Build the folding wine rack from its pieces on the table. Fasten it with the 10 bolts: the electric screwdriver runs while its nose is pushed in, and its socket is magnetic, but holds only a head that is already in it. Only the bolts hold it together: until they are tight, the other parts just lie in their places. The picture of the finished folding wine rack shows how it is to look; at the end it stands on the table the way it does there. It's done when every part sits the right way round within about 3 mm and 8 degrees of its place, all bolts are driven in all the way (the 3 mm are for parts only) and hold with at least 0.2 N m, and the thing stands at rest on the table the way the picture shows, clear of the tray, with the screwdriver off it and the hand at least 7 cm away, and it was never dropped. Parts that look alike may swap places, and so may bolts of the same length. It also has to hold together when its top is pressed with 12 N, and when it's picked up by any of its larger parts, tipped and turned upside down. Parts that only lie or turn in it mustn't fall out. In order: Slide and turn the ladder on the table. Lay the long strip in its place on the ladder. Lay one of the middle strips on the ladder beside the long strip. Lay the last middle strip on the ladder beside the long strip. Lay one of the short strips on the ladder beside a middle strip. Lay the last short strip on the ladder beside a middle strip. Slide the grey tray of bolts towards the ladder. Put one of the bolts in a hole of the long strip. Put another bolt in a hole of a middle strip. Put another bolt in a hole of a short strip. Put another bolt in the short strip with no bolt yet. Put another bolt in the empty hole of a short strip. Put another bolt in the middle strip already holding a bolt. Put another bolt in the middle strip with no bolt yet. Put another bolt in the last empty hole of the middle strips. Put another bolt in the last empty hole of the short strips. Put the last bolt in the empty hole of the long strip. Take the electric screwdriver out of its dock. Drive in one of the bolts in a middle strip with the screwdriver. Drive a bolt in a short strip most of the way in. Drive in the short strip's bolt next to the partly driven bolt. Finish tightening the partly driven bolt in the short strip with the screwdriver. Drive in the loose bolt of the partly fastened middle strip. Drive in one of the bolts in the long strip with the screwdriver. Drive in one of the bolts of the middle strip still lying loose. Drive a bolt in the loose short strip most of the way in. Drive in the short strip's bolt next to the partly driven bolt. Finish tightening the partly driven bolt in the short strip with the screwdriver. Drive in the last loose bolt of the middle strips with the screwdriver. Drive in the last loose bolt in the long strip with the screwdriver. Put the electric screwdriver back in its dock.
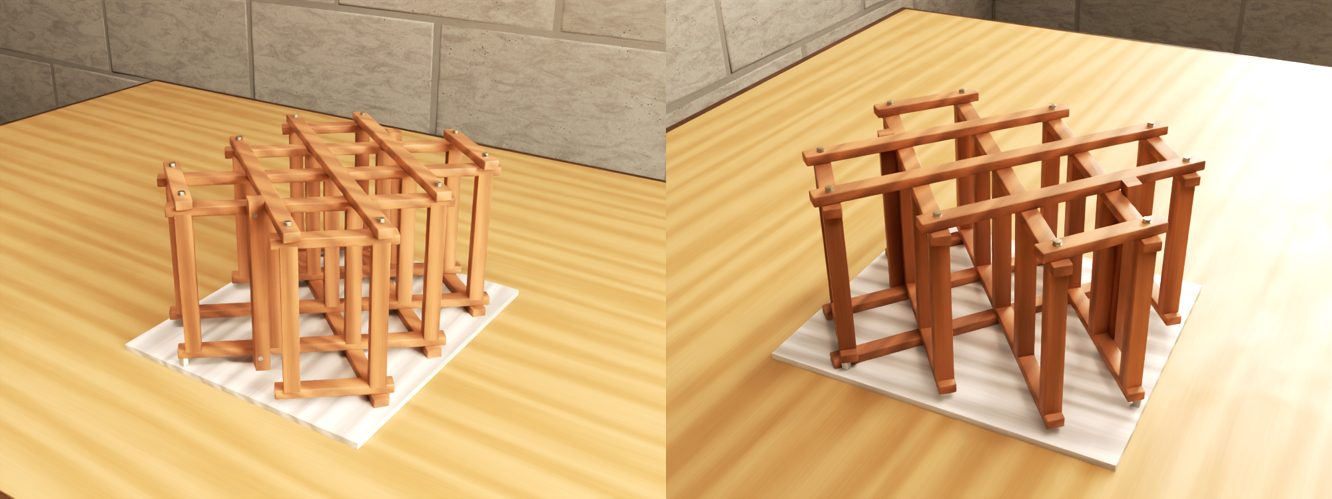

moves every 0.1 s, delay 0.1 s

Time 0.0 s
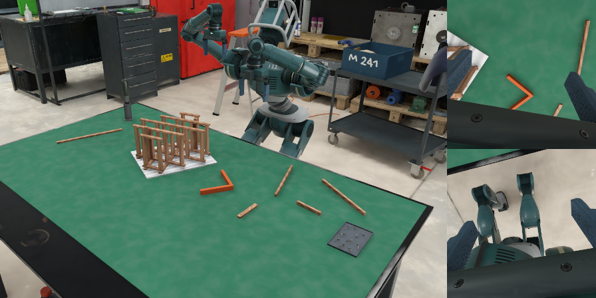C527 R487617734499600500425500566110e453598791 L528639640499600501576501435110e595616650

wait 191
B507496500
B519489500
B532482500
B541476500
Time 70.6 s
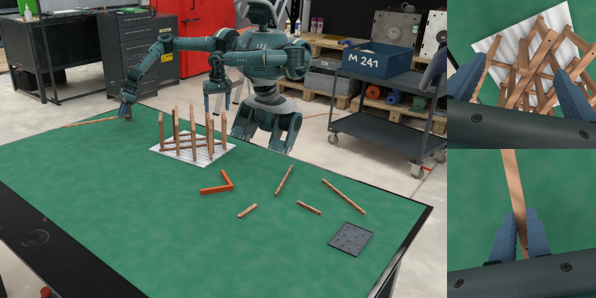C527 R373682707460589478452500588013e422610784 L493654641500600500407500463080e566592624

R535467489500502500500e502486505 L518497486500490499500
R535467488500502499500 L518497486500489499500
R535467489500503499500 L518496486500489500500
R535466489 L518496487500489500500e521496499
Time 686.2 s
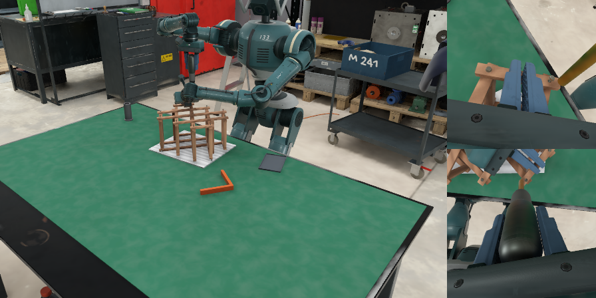C527 R461624701500600500407500537034e424588765 L449664701476552582596501528004e537641652

R495502502
R496502502
R497503501
R498503500
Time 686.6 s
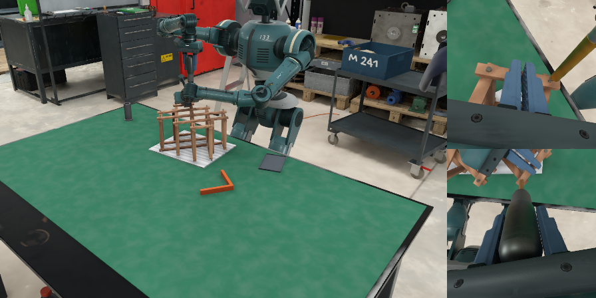C527 R459625702500600500407500537034e424589767 L449664701476552582596501528004e537641652

R499502500
R500502500
R500502500
R499503499
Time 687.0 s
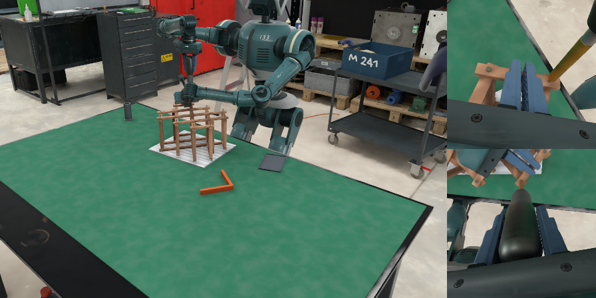C527 R459626702500600500407500537034e424589767 L449664701476552582596501528004e537641652

R499504499
hold
R499504499499500500500
R499505499
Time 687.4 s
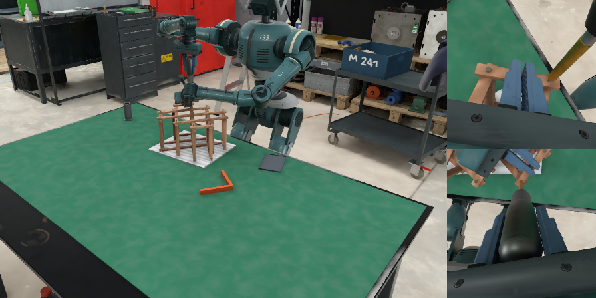C527 R459626702500600500407500537034e424589767 L449664701476552582596501528004e537641652

hold
hold
R499504499
hold
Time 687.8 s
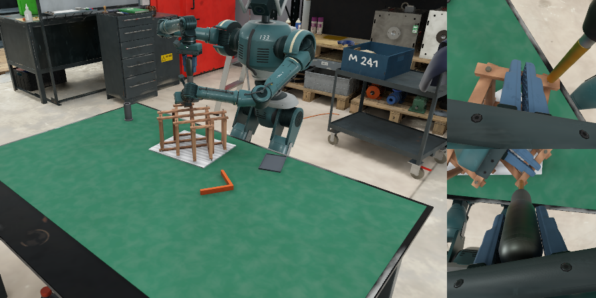C527 R459627702500600500407500537034e424590767 L449664701476552582596501528004e537641652

hold
hold
hold
R499504500
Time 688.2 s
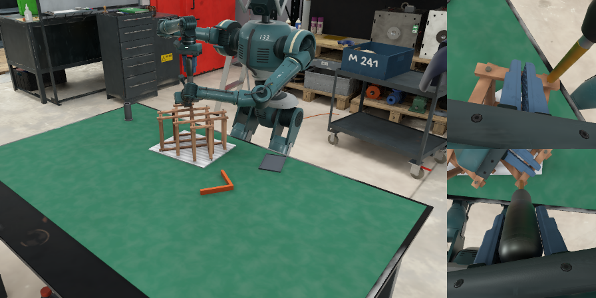C527 R459627702500600500407500537034e424590767 L449664701476552582596501528004e537641652

hold
hold
hold
hold
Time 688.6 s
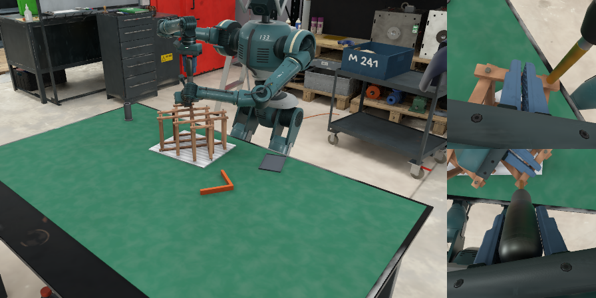C527 R459627702500600500407500537034e424590767 L449664702476552582596501528004e537641652

hold
R500504500
hold
R499504499
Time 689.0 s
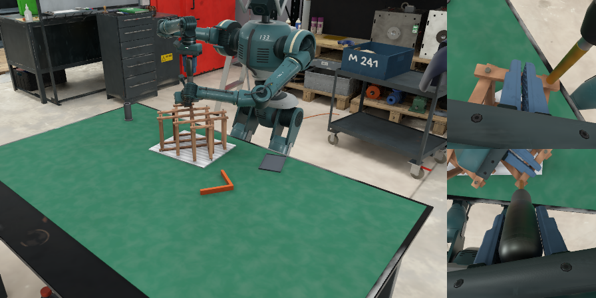C527 R459627702500600500407500537034e424590767 L449664702476552582596501528004e537641652

R499504499
hold
hold
hold
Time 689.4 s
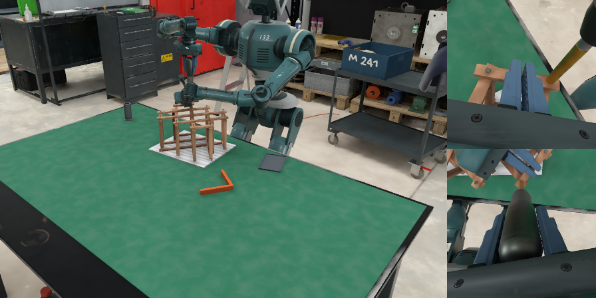C527 R459627702500600500407500537034e424590767 L449664702476552582596501528004e537641652

hold
R499504500
hold
hold
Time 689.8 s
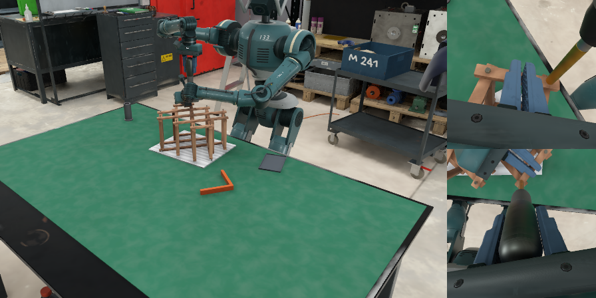C527 R459628702500600500407500537034e424590767 L449664702476552582596501528004e537641652

R499504499
hold
R499505500
Re500498502
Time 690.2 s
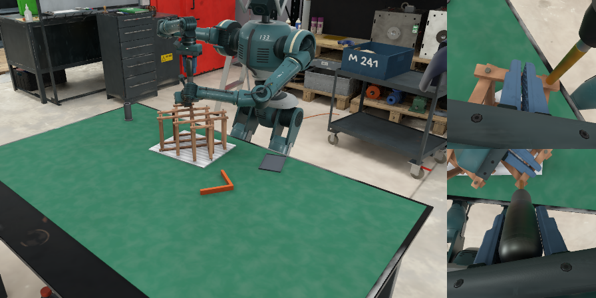C527 R459628702500600500407500537034e424590767 L449664702476552582596501528004e537641652

hold
hold
hold
hold
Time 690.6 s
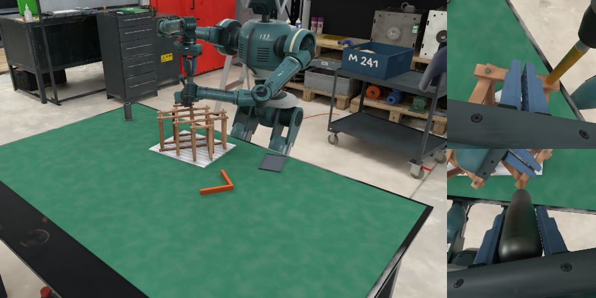C527 R459628702500600500407500537034e424589767 L449664702476552582596501528004e537641652

hold
R499504499
hold
hold
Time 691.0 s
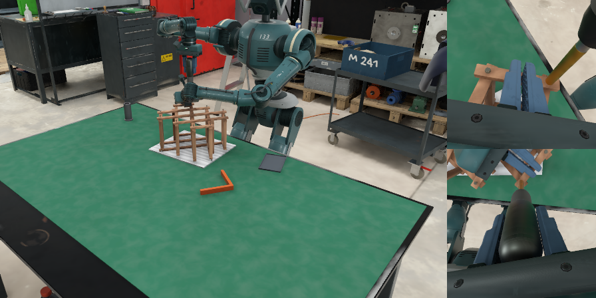C527 R459628702500600500407500537034e424589767 L449664702476552582596501528004e537641652

hold
R500504500
hold
hold
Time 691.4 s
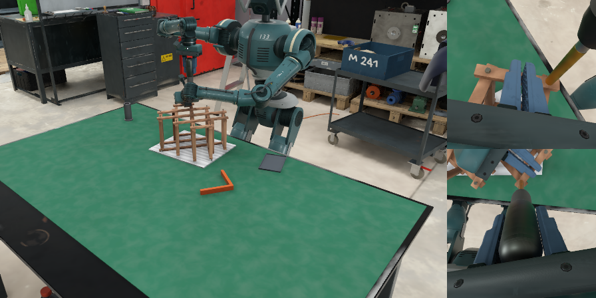C527 R459628702500600500407500537034e424589767 L449664702476552582596501528004e537641652

R499504499
R499505499
hold
hold
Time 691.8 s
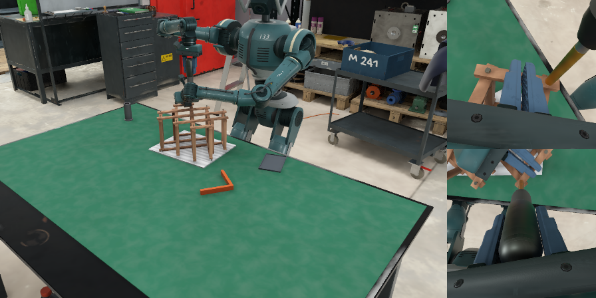C527 R459628702500600500407500537034e424589767 L449664702476552582596501528004e537641652

hold
hold
R499505500
hold
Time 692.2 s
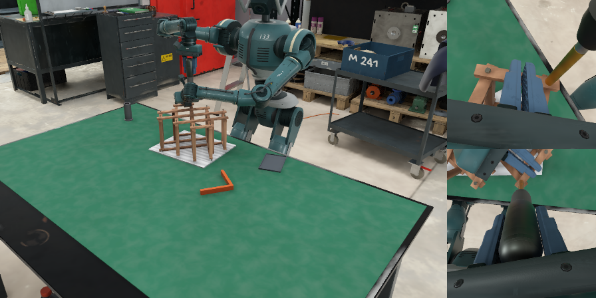C527 R459628702500600500407500537034e424589767 L449664702476552582596501528004e537641652

hold
hold
hold
hold
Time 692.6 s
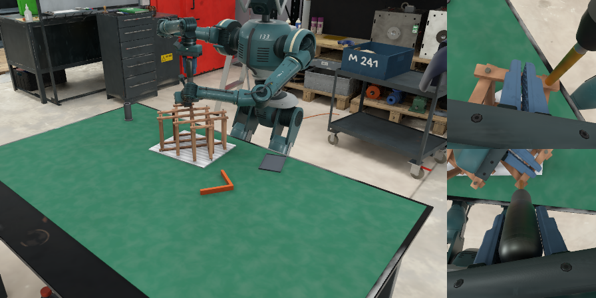C527 R459629702500600500407500537034e424590767 L449664702476552582596501528004e537641652

R500505499
hold
hold
hold
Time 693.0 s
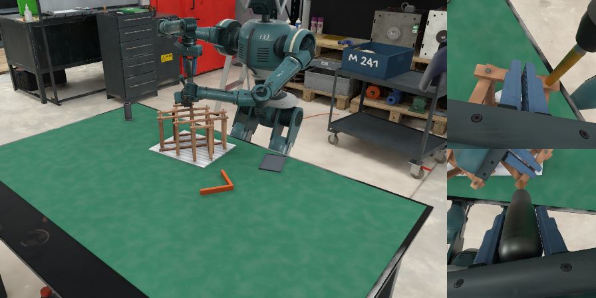C527 R459629702500600500407500537034e424590767 L449664702476552582596501528004e537641652

hold
hold
hold
hold
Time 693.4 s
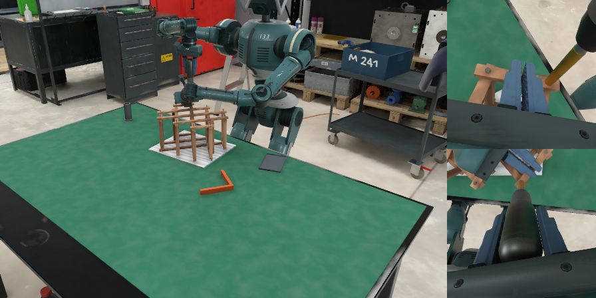C527 R459629702500600500407500537034e424590767 L449664702476552582596501528004e537641652

hold
hold
hold
hold
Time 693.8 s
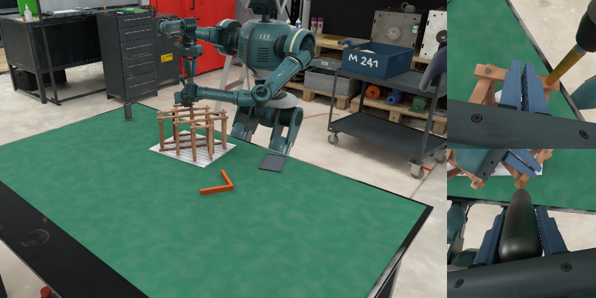C527 R459629702500600500407500537034e424590767 L449664702476552582596501528004e537641652

hold
hold
hold
hold
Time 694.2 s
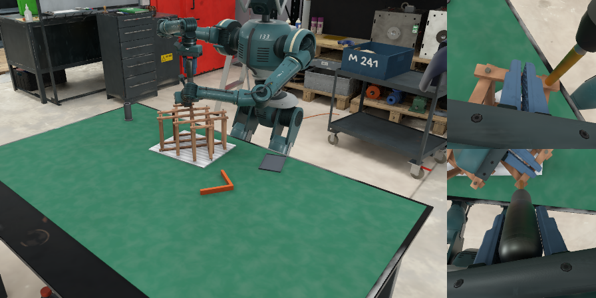C527 R459629702500600500407500537034e424590767 L449664702476552582596501528004e537641652

hold
hold
hold
hold
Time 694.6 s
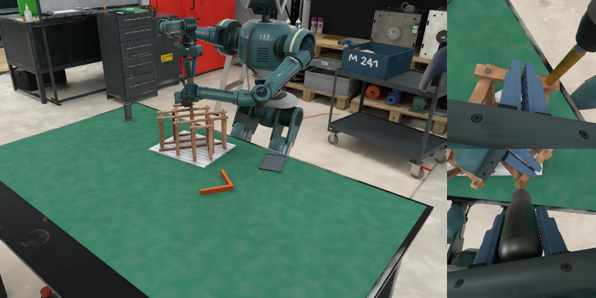C527 R459629702500600500407500537034e424590767 L449664702476552582596501528004e537641652

R499503500
R499500500
R499497500
R500496500
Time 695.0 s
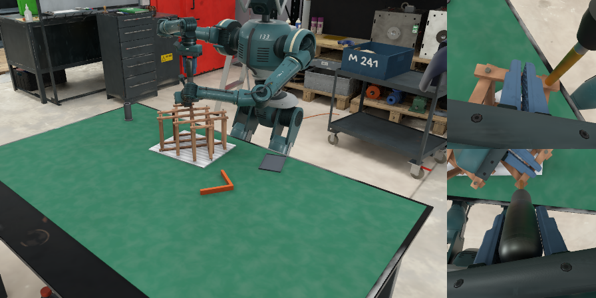C527 R459628702500600500407500537034e424589767 L449664702476552582596501528004e537641652

R500490499
R500483499
R497484501
R492489502
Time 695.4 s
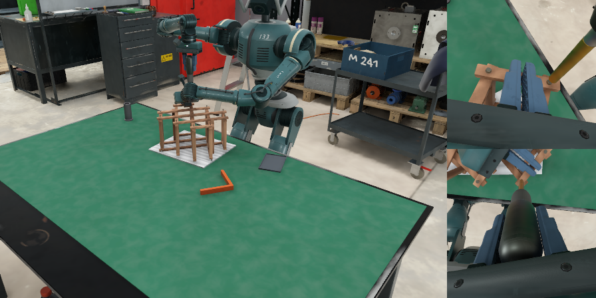C527 R459624702500600500407500537034e424588767 L449664702476552582596501528004e537641652

R485489503
R479488503
R475491499
R472498495e502493506
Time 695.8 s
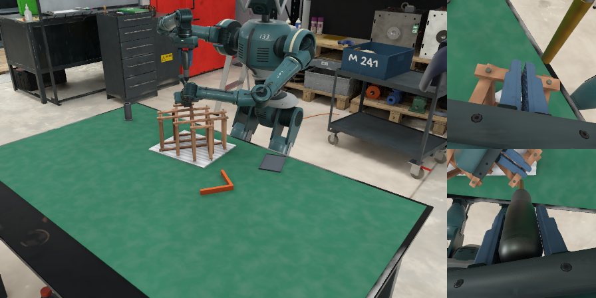C527 R453619703500600500407500537034e424587769 L449664702476552582596501528004e537641652

R473505491
R476510490
R482512491
R488509494
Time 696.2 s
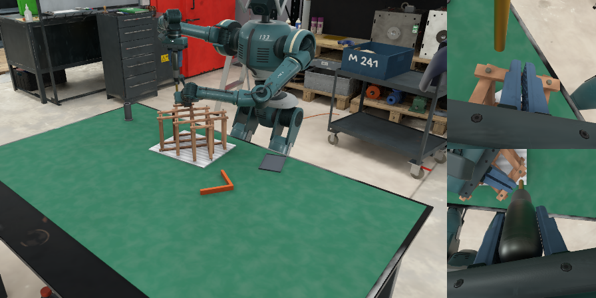C527 R441621699500600500407500537034e424587770 L449664702476552582596501528004e537641652

R494504497
hold
hold
hold
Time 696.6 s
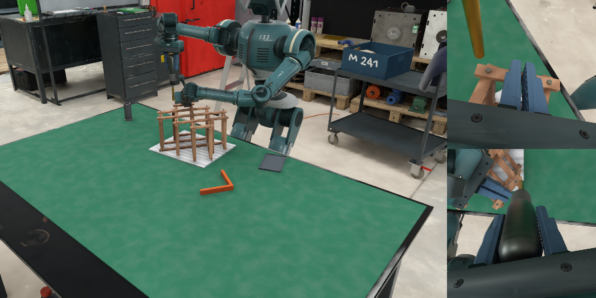C527 R439623698500600500407500537034e424588770 L449664702476552582596501528004e537641652

hold
hold
hold
hold
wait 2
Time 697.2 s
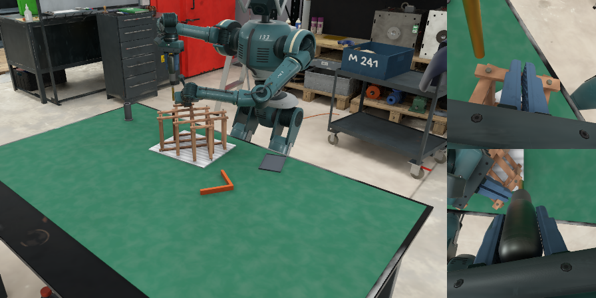C527 R439623698500600500407500537034e424588770 L449664702476552582596501528004e537641652

hold
R499500499
hold
hold
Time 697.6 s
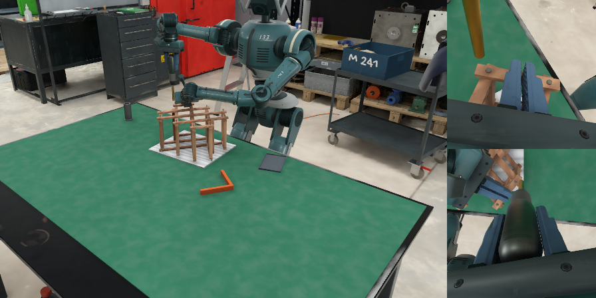C527 R438623698500600500407500537034e424588770 L449664702476552582596501528004e537641652

R500499500
hold
hold
hold
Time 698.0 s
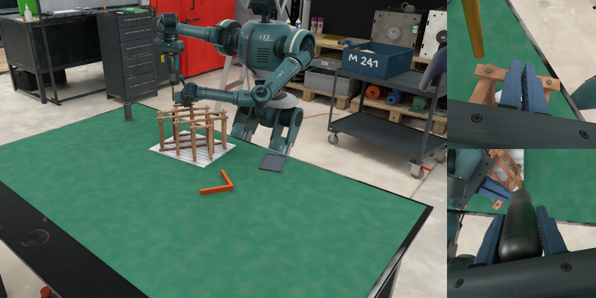C527 R439623698500600500407500537034e424588770 L449664702476552582596501528004e537641652

hold
hold
hold
hold
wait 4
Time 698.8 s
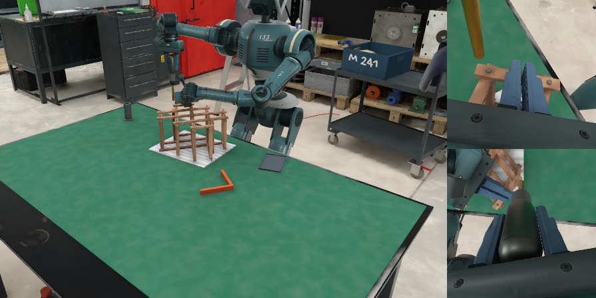C527 R439623698500600500407500537034e424588770 L449664702476552582596501528004e537641652

hold
hold
hold
hold
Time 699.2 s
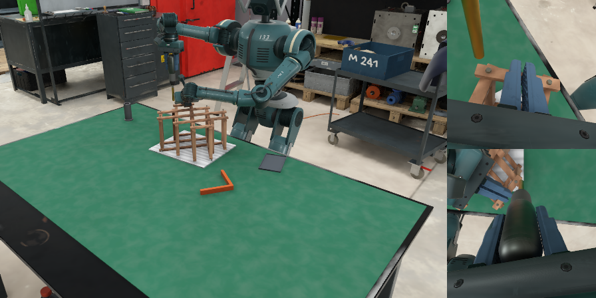C527 R439623698500600500407500537034e424588770 L449664702476552582596501528004e537641652

hold
hold
hold
hold
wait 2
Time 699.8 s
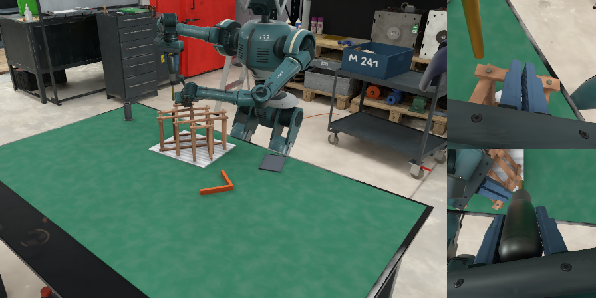C527 R439623698500600500407500537034e424588770 L449664702476552582596501528004e537641652

hold
hold
hold
hold
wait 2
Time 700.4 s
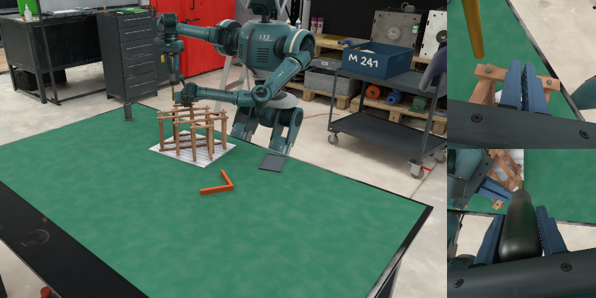C527 R439623698500600500407500537034e424588770 L449664702476552582596501528004e537641652

R501501499
R502501499
R503502499
R504502498
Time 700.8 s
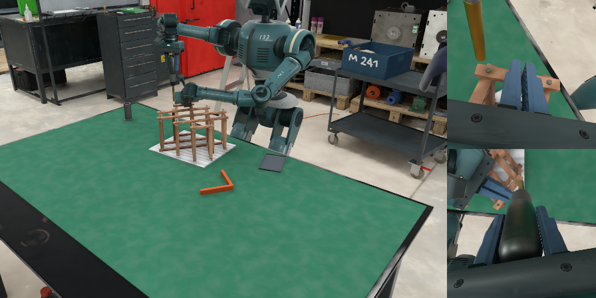C527 R439624697500600500407500537034e424588769 L449664702476552582596501528004e537641652

R505503498
R504503498
R502503499
R501503500
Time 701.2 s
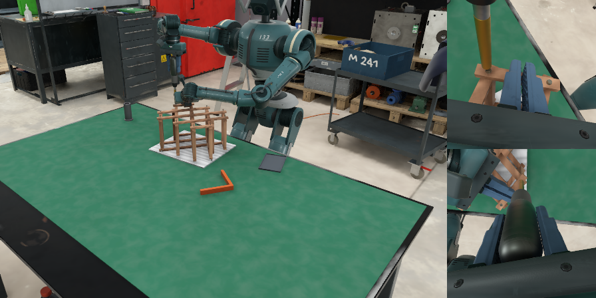C527 R441625697500600500407500537034e424588768 L449664702476552582596501528004e537641652

R500503500e500498501
R500502500
R500501500
R499502500
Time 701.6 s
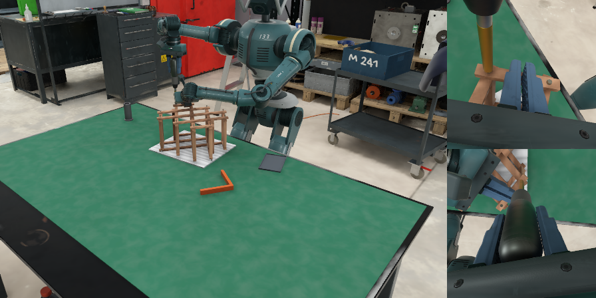C527 R442627697500600500407500537034e424588769 L449664702476552582596501528004e537641652

R499502500
hold
R500502500
R500503500
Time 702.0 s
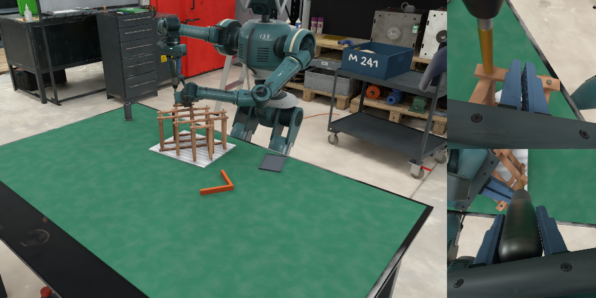C527 R442627697500600499407500537034e424588769 L449664702476552582596501528004e537641652

R500504500
hold
R499503500
hold
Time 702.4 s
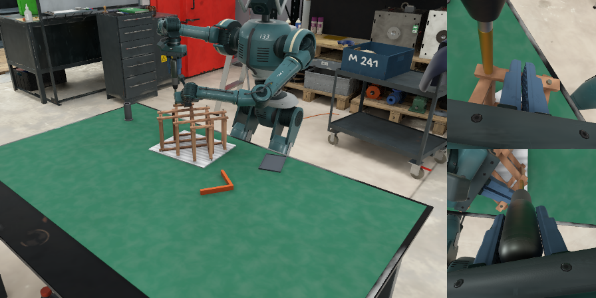C527 R442628697500600499407500537034e424589769 L449664702476552582596501528004e537641652

hold
hold
hold
R500503500
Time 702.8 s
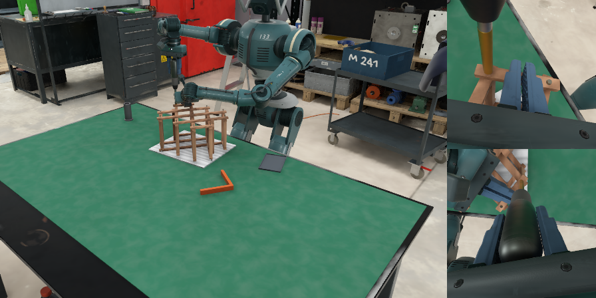C527 R442628697500600499407500537034e424589769 L449664702476552582596501528004e537641652

hold
hold
hold
R499503499
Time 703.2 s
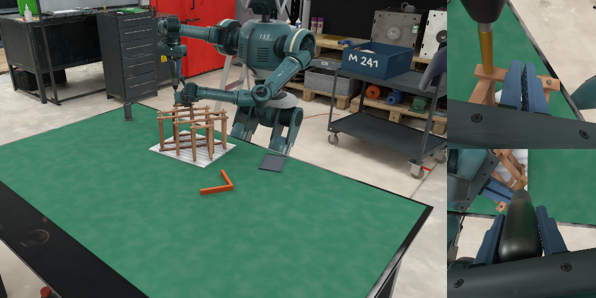C527 R442628697500600499407500537034e424589769 L449664702476552582596501528004e537641652

hold
hold
R500504500
hold
